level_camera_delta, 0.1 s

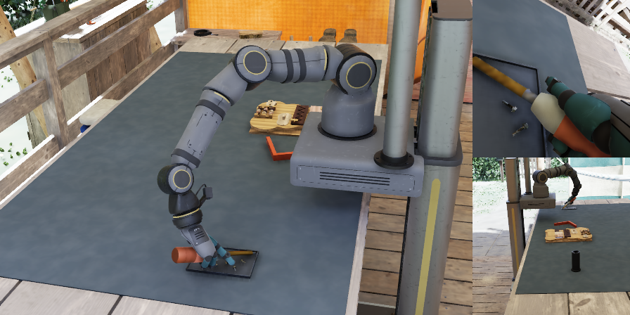R -102 821 1060, -8 98 19, 53 21 -82, 0, tips 57 79 66, 17 26 67, 4 21 56. Base. Camera 831, -2 46 89, 100 4 0

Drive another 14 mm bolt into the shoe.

R498497504511505507500t497500502i501499493m501503495 B500500500
